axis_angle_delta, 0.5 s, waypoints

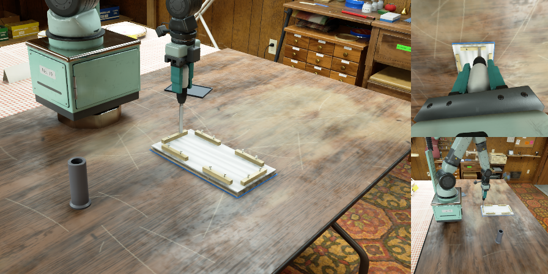R 309 83 168, 0 0 -100, -12 99 0, 35. Camera 1155 -823 655, -57 68 -46, 75 66 5

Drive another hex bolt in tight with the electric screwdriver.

position: -0.1 -0.1 -0.4; rotation: -0.25 0.97 -0.02 0.2; gripper: 2.5
